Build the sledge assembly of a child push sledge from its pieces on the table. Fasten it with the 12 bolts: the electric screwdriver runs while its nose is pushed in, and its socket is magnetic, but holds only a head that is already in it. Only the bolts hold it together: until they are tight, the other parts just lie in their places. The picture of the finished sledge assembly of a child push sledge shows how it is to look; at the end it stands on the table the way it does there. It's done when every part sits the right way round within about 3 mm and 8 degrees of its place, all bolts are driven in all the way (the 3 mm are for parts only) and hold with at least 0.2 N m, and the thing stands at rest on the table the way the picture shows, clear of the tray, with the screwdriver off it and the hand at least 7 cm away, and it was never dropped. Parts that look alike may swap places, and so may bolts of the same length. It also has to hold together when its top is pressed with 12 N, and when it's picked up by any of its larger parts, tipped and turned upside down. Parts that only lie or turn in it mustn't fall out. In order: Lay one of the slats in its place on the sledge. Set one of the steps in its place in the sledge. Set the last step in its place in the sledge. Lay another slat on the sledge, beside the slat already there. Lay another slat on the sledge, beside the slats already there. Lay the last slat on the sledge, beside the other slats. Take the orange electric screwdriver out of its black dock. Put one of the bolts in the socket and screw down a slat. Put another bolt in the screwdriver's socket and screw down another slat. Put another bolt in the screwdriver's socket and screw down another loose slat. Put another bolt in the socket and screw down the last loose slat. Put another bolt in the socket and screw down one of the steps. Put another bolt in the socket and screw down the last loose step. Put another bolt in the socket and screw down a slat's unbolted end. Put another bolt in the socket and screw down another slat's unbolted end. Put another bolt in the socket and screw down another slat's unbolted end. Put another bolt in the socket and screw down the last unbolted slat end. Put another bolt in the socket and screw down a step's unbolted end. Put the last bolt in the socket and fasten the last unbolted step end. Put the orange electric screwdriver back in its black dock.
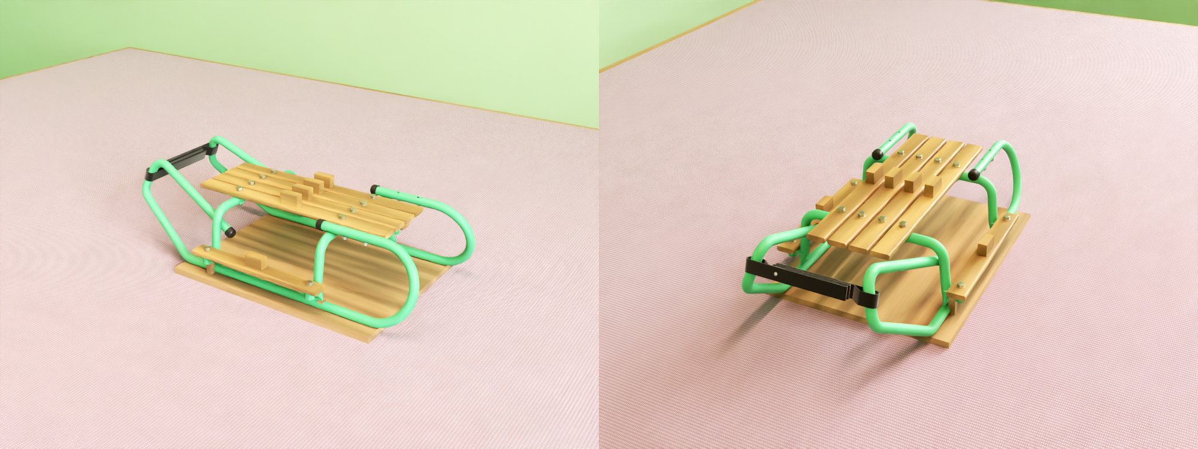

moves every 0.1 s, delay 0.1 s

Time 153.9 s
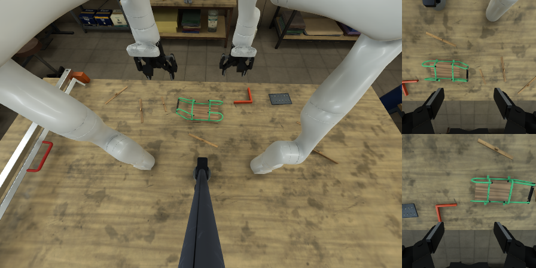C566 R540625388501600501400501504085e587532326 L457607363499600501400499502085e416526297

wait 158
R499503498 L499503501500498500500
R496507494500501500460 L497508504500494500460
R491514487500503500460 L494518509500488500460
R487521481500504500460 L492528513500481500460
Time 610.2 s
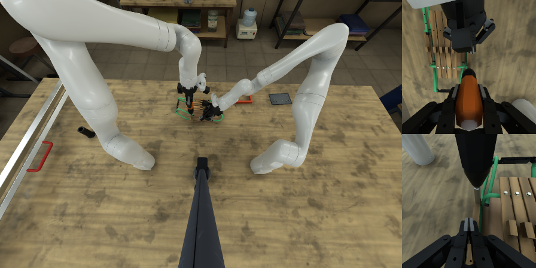C566 R500688362430570485491512599001e616580377 L485653365495600500497500400033e433531327

hold
hold
hold
hold
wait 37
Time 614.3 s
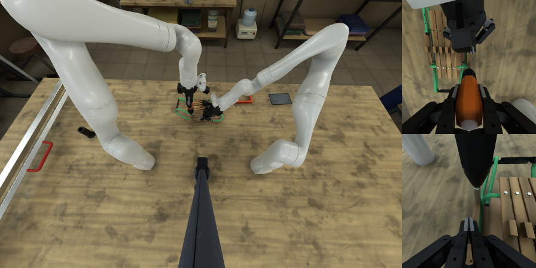C566 R500688362430570485491512599001e616580377 L485653365495600500497500400033e433531327

hold
hold
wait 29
L499502499
L500501499
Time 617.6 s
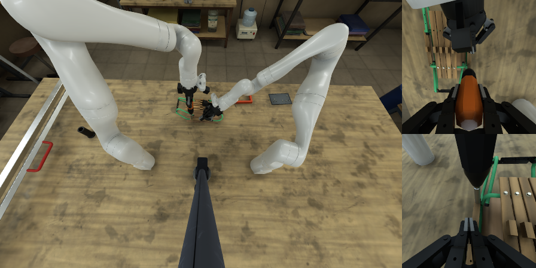C566 R500688362430570485491512599001e616580377 L485652365495600500497500400033e433531327

L500500499
L500499500
L499497500
L500495499
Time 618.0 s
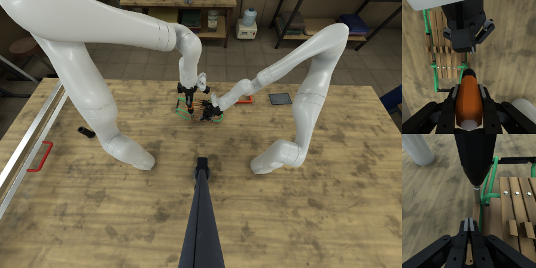C566 R500688362430570485491512599001e616580377 L485652365496600500497500400033e433531327

R501505499 L500491499
R501503499 L500487499
R502499500 L500484500
R503492501499501499507 L501480499
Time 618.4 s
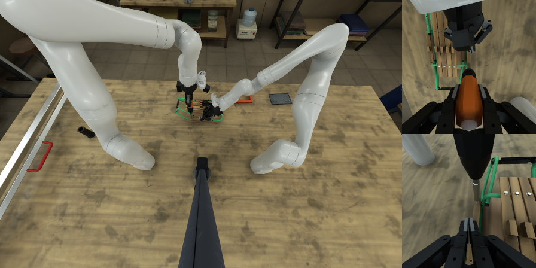C566 R500688362431570484490512599002e616580377 L485648364495600500497500400033e432530325

R506482503500502498500 L501473500
R511475504500504498500 L502469502
R521472507500507497500 L506467505501501499500
R529472510500510495500 L511466509501503498500
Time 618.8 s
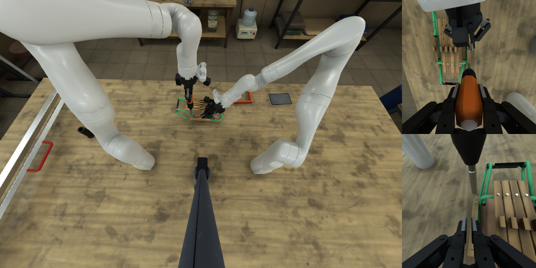C566 R507677364432573490499512599008e620569368 L487634365496600501496500400033e429529321

R538474512500512494500 L517465517503505496500
R544478514500514493500 L523468524504506494500
R549484515499515493500e512464446 L530475528505508491500
R551490515499516493500 L535482531505510489500
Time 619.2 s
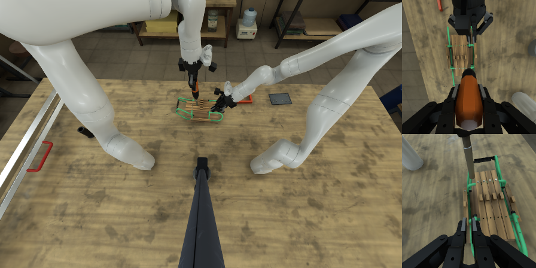C566 R526669370440580504521512597008e625551346 L497622375507600506486507401033e430529323

R553496514498516492500 L540489534506512487500
R552500513498516492500 L542494535507513484500
R551501516498517492500 L541497533507514482500
R551501516497517492500 L538498531506515480500e485508527
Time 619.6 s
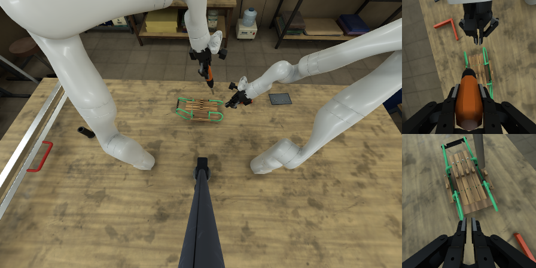C566 R544668375449585513542511590008e625542328 L512621388527596510472518406033e430532330

R553500517497517492500 L533503526504515479500e473512537
R554500516496516492500 L527508520503515478500e465516542
R555499515496516492500 L519517511501513479500
R555500514496517492500 L511525507500510483500
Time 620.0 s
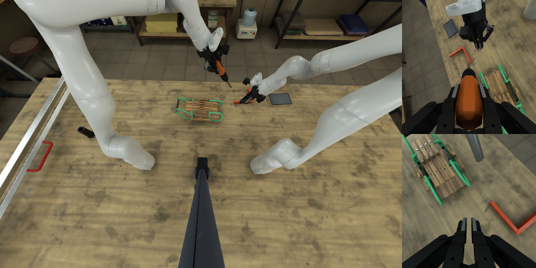C566 R567668381463591519563510577008e620536318 L524625396556583505460532414033e419538347

R556501515495517493500 L503535502499506488500
R554501517495516493500 L499539498499504492500
R554501516494517493500 L498533496499503495500
R554502514494517493500 L499523496499502497500
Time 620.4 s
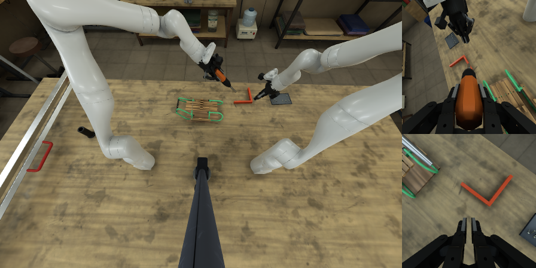C566 R590668388476595520581508558008e617535318 L525640397566575500458537417033e411546360

R555502515494517494500 L500510498
R554502517493516494500 L499504498
R553501517493516494500 L500499500500500499500
R551502516493516495500 L500500499
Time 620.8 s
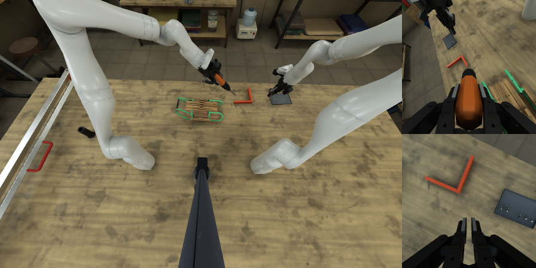C566 R613668394488598515593506536008e617537324 L525642396567574499458537417033e410548362

R551506515493515495500
R550512514493514496500
R545522513493513497500
R539530511494512497500
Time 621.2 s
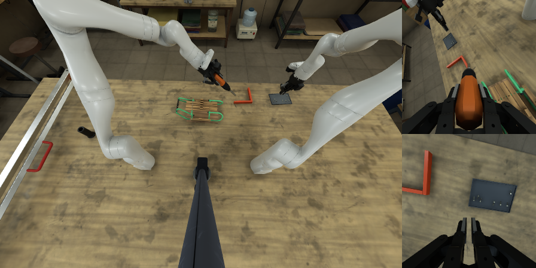C566 R635675400496600505599504513008e622544335 L525643396567574499458537417033e410548362

R532535510495511497500
R528536508495509498500
R521533506496507499500
R516527505498505499500
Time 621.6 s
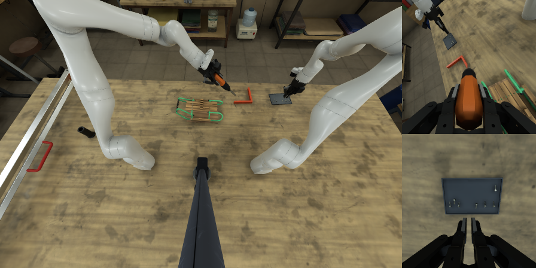C566 R646687403498600499600502501008e628555348 L525643396567574499458537417033e410548362

R508517504
R503511501500501499500
R501504501500500499500
R500501500
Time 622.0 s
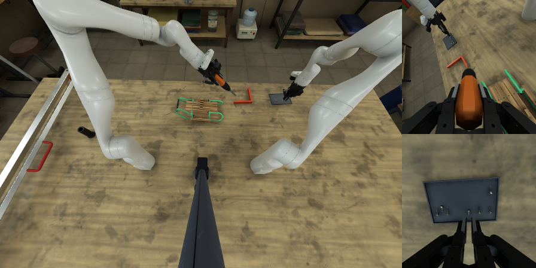C566 R648693404499600498600501499008e630558351 L525643396567574499458537417033e410548362

hold
hold
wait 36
R500502500
R500504500
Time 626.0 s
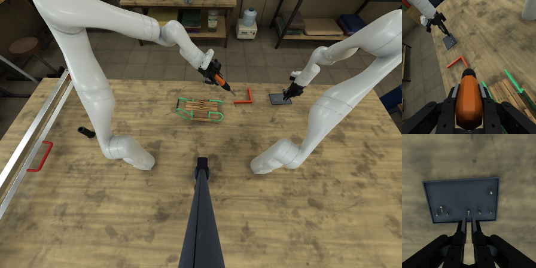C566 R648693404499600499600501499008e630558351 L525643396567574499458537417033e410548362

R499507499
R499508499
R500509499
R500510499
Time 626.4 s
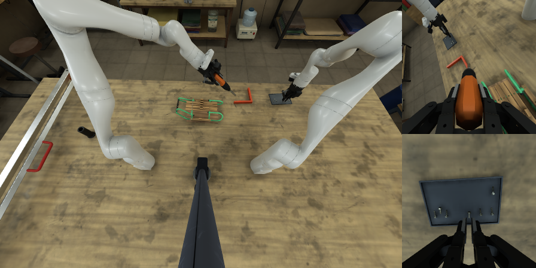C566 R648696404499600498600501499008e630560352 L525643396567574499458537417033e410548362

R500508499
R500506499
R500504500
hold
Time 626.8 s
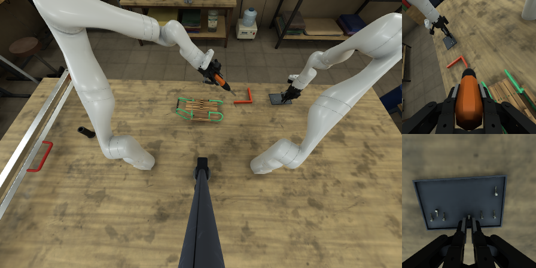C566 R648699403499600498600501499008e631561353 L525643396567574499458537417033e410548362

hold
R500501501
R500501501500500500495
hold
R500501500
hold
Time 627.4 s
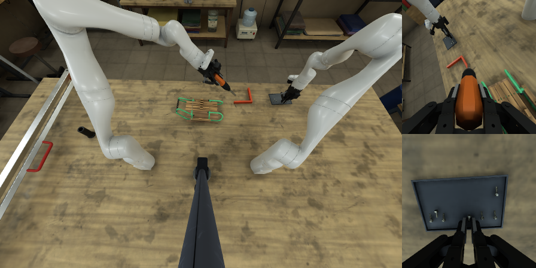C566 R648699404499600499600501499002e631561354 L525643396567574499458537417033e410548362

hold
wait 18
R500500500
R499498500
R497495499501498500500
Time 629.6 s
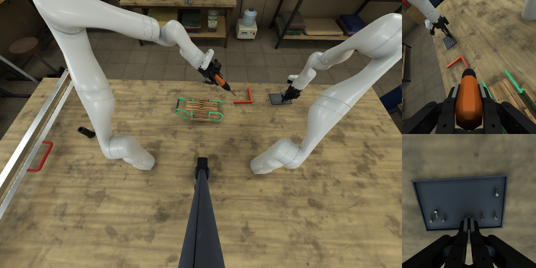C566 R647699403499600498600501499002e631561353 L525643396567574499458537417033e410548362

R491491499504494500500
R484488498506490500500
R471489498509484501500
R461489498513479502500
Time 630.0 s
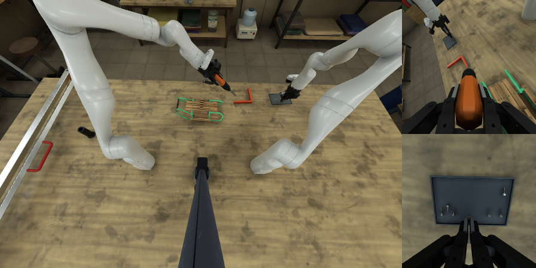C566 R641695403498600506599501513002e630555347 L525643396567574499458537417033e410548362

R454489496515475504500
R450489495516473506500
R449490496516473508500
R450491497515473510500
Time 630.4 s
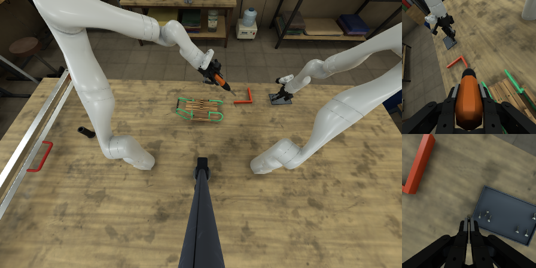C566 R618691401482595527585501553002e637551333 L525643396567574499458537417033e410548362

R449491499514472511500
R447491499513472513500
R447490497512472515500e560550479
R447489494511472516500
